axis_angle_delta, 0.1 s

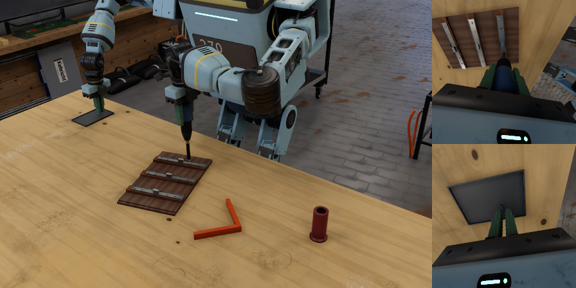R 253 -538 32, 0 0 -100, -100 -5 0, 8. L 327 17 183, 0 1 -100, -100 0 0, 35. Base. Camera 1262 930 836, -66 -56 -50, -63 78 -3

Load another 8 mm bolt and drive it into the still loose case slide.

right position: 0.0 0.0 0.0; gripper: 0.9
left position: 0.0 0.2 0.0; gripper: 0.0
